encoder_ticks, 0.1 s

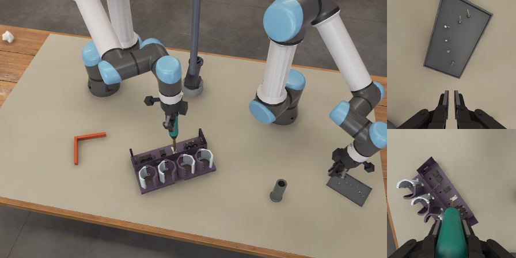R joints 38 5 103 108 90 -47, 379 2 986, -1 0 -100, -100 8 1, 36. L joints -57 -2 132 119 85 -153, 375 618 839, -3 -21 -98, 99 -11 -1, 10. Camera 1122 219 2011, -58 -11 -81, -19 98 0
2481,2107,3216,3274,3068,1511,36,1403,2031,3550,3403,3012,302,10

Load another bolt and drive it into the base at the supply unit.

2482,2107,3214,3271,3070,1512,26,1408,2056,3573,3519,3055,141,10
